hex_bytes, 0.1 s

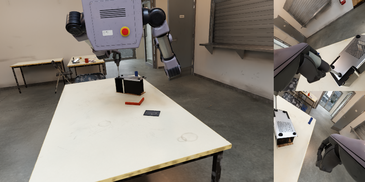R 206 277 1496, 0 100 0, -3 0 100, 0, tips 16 41 108, 21 51 109, 5 44 69, -12 41 61, -27 39 55. L -211 273 1712, -3 99 10, -70 5 -71, 21, tips 15 -22 123, 22 -62 125, 5 -54 124, -12 -43 55, -28 -40 50. Base. Camera 591, -2 33 94, 100 7 0

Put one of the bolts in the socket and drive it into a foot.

800800800800800800FFF800800800800800800800800800800800800800800800800800800800800800EE9800800800800800800800800800800800800800800800800800800
